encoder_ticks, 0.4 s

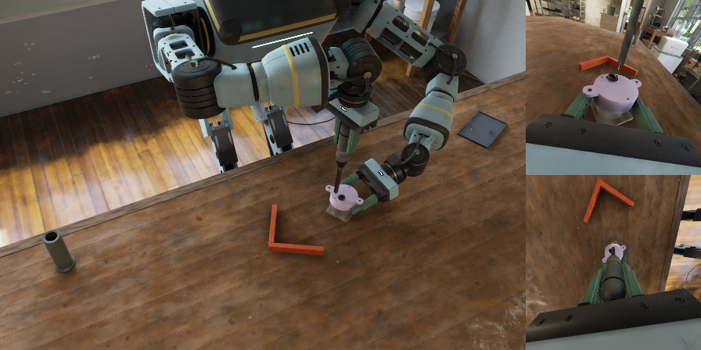R joints 133 13 -87 87 103 -96 -25, 499 -13 1005, 0 0 -100, -98 -18 0, 30. L joints 92 40 -92 91 -21 33 -103, 499 23 797, 0 -97 -26, -100 0 0, 68. Torso joints 365. Base. Camera 1139 -537 1727, -62 31 -72, 44 90 1
3562,2200,1059,3043,3215,951,1765,30,3093,2502,997,3079,1814,2429,876,68,365,0,0,2048

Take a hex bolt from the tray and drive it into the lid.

3548,2208,1059,3045,3211,960,1758,0,3093,2502,997,3080,1814,2428,876,62,365,0,0,2048
